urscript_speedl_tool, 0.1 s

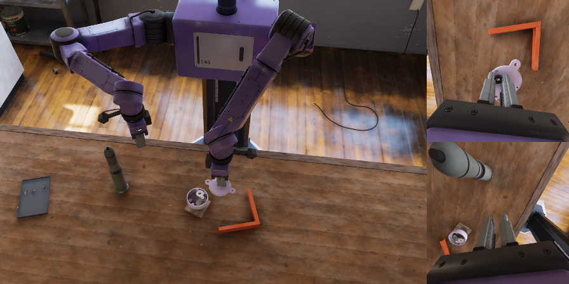R -236 986 781, 0 100 -1, -38 1 92, 15. L 25 1043 672, 4 100 1, -15 1 -99, 15. Base. Camera 1923, 0 79 62, 100 0 0

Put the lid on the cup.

speedl(in_tool([0.000, 0.000, 0.000, 0.00, 0.00, 0.00]), a=5) # right
rq_move(215) # right
speedl(in_tool([-0.176, 0.037, 0.005, 0.04, -0.02, 0.20]), a=5) # left
rq_move(255) # left
set_base([0.000, 0.000, 0.00])
